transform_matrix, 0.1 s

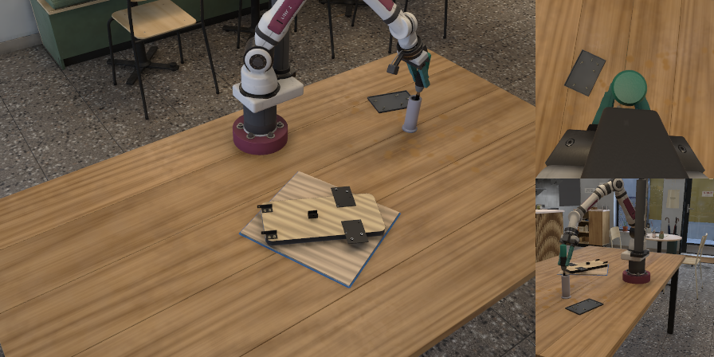R 225 428 175, -3 51 -86, 100 5 0, 30. Camera 1183 -754 1045, -63 42 -65, 55 83 0
matrix: -0.039 0.999 -0.025 0.225 0.862 0.047 0.505 0.428 0.506 -0.002 -0.863 0.175; gripper: 0.030

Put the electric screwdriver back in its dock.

matrix: -0.039 0.999 -0.021 0.225 0.862 0.045 0.504 0.427 0.505 0.001 -0.863 0.149; gripper: 0.000
